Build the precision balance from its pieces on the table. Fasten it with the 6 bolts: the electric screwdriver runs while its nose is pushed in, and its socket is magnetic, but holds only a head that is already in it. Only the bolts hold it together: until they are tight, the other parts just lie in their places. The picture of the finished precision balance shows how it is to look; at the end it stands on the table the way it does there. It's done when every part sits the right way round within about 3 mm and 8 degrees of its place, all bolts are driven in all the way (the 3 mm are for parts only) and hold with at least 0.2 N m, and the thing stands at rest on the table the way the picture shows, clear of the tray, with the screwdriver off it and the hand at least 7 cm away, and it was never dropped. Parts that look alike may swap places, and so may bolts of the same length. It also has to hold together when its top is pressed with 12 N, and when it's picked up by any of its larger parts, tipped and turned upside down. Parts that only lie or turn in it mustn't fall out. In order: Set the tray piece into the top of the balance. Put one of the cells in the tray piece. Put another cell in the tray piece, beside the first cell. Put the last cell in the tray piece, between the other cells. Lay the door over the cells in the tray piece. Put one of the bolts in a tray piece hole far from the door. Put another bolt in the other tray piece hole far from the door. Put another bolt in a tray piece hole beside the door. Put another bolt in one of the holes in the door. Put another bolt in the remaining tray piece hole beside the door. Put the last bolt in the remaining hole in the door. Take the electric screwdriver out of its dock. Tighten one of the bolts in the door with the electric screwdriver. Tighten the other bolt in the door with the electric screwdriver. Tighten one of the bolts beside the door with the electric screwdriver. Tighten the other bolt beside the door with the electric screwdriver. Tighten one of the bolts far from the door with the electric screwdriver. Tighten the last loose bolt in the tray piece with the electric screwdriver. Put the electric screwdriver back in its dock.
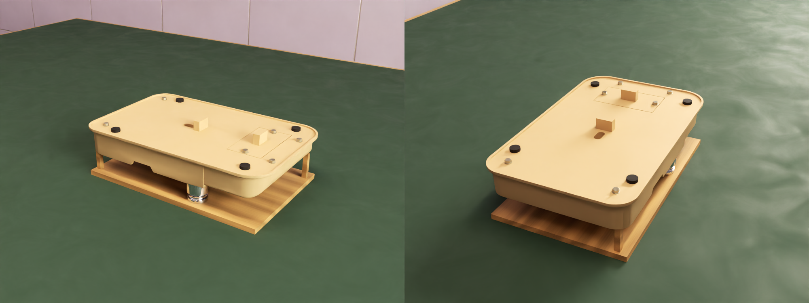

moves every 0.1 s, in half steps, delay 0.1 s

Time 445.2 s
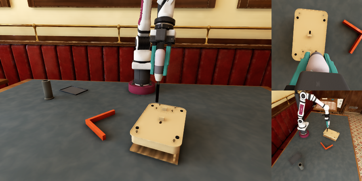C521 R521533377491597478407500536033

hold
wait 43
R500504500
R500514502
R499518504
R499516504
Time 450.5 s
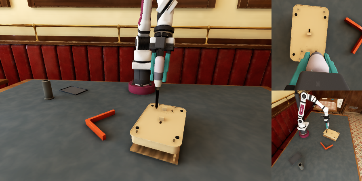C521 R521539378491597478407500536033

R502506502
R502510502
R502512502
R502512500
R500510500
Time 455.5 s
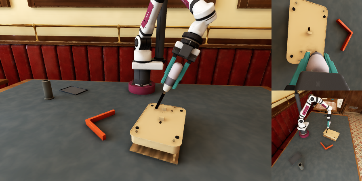C521 R531542375456589492414460533033

R513508494501498504500
R509504496502500502500
R507500497500500502500
R504496499
R502490502
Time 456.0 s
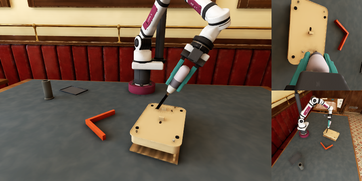C521 R533543374450586494417454532033

R498480502500500498500
R496472501500500492500
R500466502495500475500
R504464501490498459500
R507470495484500454500
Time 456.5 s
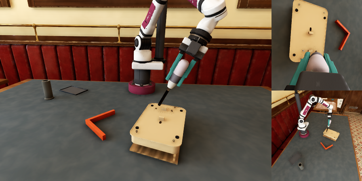C521 R533537374463592491411468533033

R510480492482502456500
R508492491484502466500
R503500493489502482500
R501500496495502493500
hold
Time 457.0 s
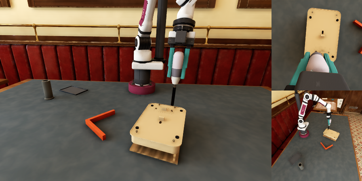C521 R535534372491597478407499536033

hold
hold
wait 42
R498500502498500498500
R493504505498500491500
R486510509495498485500
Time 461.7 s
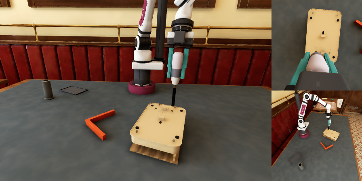C521 R534534373494597477407503536033

R479514512493498482500
R479514512493500482500
R484512509495502485500
R489510506496502489500
R493508503497500495500
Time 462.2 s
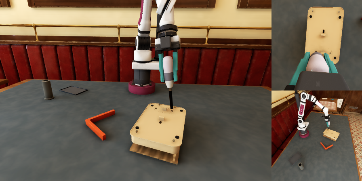C521 R530538375509595471409519536033

R498506502
R502506500
R500506500500500498500
R496506499499500496500
R493508503497500493500
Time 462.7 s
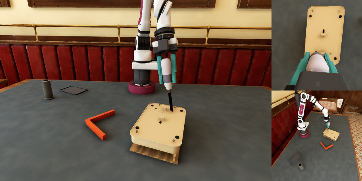C521 R529540375511595471409521535033

R489508504496500491500
R489508504496500491500
hold
R500504498501500504500
R511502496504500511500
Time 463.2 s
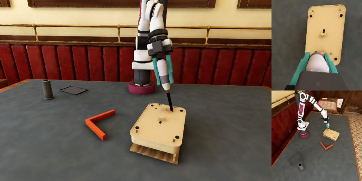C521 R528540376516594469410527534033

R518498491507500518500
R522498490508500522500
R524496492506500522500
R524500494506500522500
R520502494506500520500
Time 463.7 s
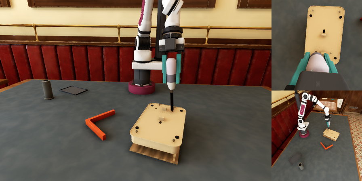C521 R533539374498597476407507536033

R513500496504502513500
R507502497501500506500
R502506498502500502500
R500506500
R500508502
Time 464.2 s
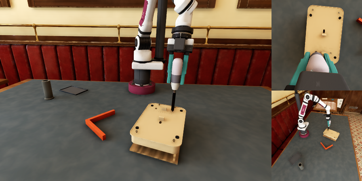C521 R535539373491597478407500536033

R500510502
R500510502
R500510502
R500510502
hold
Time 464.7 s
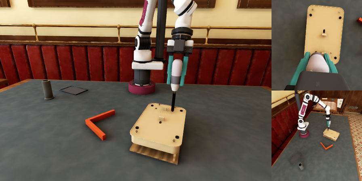C521 R535540373491597477407500536033

R500508502
hold
hold
hold
hold
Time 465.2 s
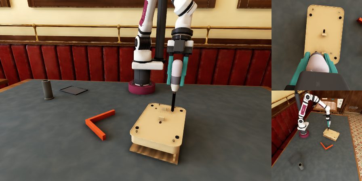C521 R535541373491597477407500536033

hold
hold
hold
hold
hold
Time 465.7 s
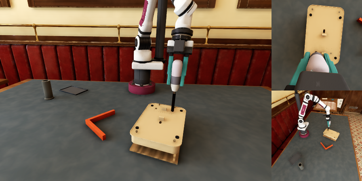C521 R535541373491597477407500536033

R500508500
hold
R500508500
hold
R500508500
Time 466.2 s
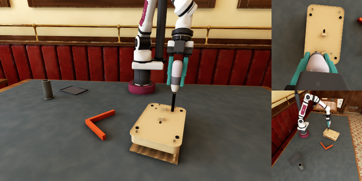C521 R535541373491597478407500536033

hold
R500508500
hold
hold
R500508502
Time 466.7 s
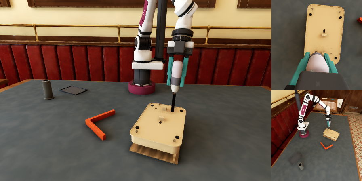C521 R535541373491597478407500536033

hold
hold
hold
hold
hold
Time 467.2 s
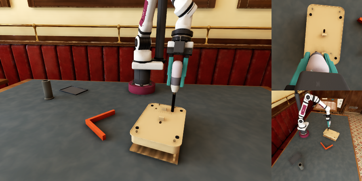C521 R535541373491597477407500536033

hold
hold
hold
hold
hold
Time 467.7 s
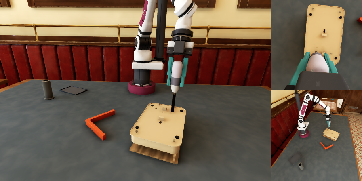C521 R535541373491597477407500536033

hold
hold
R502502498502500502500
R507498497503500507500
R513500494506500513500
R520502492507500518500
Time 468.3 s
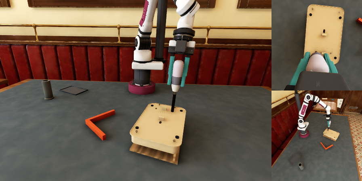C521 R536541373487597479407495536033

R524504492508500520500
R524508490508500522500
R526508491508500522500
R527510489508500522500
R527510489508500520500
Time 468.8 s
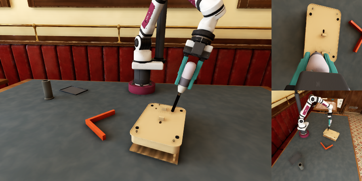C521 R542541371465593488411471535033

R522510490509500518500
R518508493506498513500
R513506494503498507500
R509506496502500502500
R507504497500500502500
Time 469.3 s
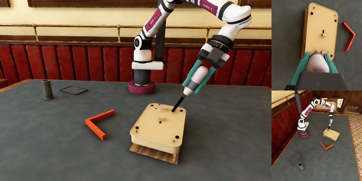C521 R547543369451587494416455532033

R505500497500500500500
R502496498
R498484502499500496500
R495472503497500495500
R484460511495498485500
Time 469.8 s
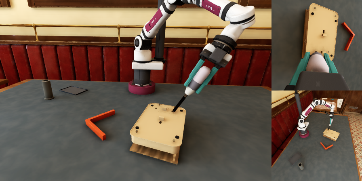C521 R547541369452587493416456532033

R470456521494496470500
R464464538488498457500
R465478552483502450500
R475494546483504460500
R486502530490504476500
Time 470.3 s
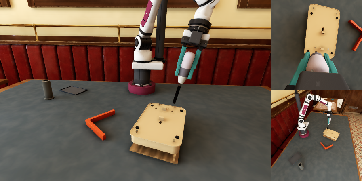C521 R540533377484597481406492534033

R493502515496504489500
hold
R500498500500500500500
hold
hold
hold
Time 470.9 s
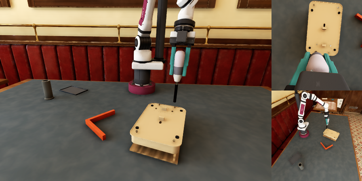C521 R538534380491597478407500536033

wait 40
R500502500
R502510502
R504516503
R504518503
R504516503
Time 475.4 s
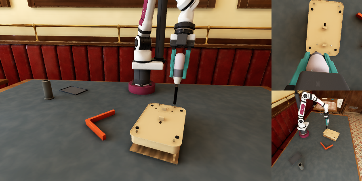C521 R539537380491597478407500536033

R502510502
R502506500
R500504500
R498504500
R498508500
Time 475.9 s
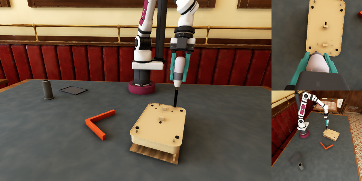C521 R539539381492597478407500536033

R500510500
R500510500
R500512500
R500512498
R501514496
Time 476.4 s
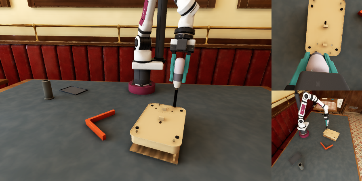C521 R539540381492597479407500536033

hold
R500514500
hold
hold
hold
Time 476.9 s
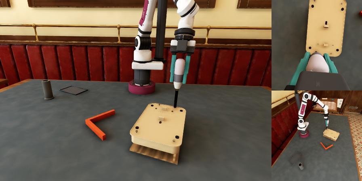C521 R539541381491597478407500536033

hold
hold
hold
hold
R498510500
